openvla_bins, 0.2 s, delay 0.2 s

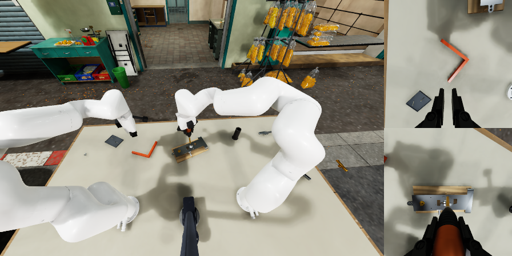R -22 14 795, 7 61 79, 89 -40 23, 36. L -355 28 777, 0 65 76, 36 71 -61, 13. Camera 805, 0 -65 -76

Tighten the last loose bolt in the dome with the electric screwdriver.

131 128 129 126 127 129 57 128 128 128 128 128 128 38
